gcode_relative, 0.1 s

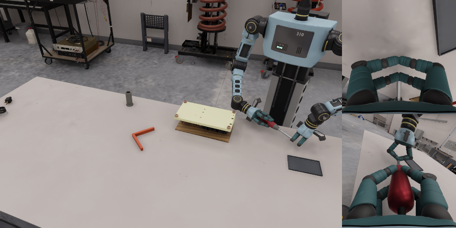R 365 70 62, 11 98 -14, 92 -5 40, 5, tips 20 -11 129, 19 11 129, -19 6 127, -19 -7 128. L 385 233 18, 8 -22 -97, 99 -10 10, 0, tips 19 5 109, 19 -6 109, -19 -4 108, -19 4 108. Base. Camera 1558 374 929, -62 -52 -59, -65 76 0

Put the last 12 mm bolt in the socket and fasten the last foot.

T1 G91 G1 X0.0 Y0.0 Z0.0 A0.0 B0.0 C0.0 S0.0
T2 G91 G1 X-0.4 Y-0.1 Z-0.1 A0.1 B2.0 C-0.5 S0.0
T2 M100 (middle) 0.0 1.0 -0.7
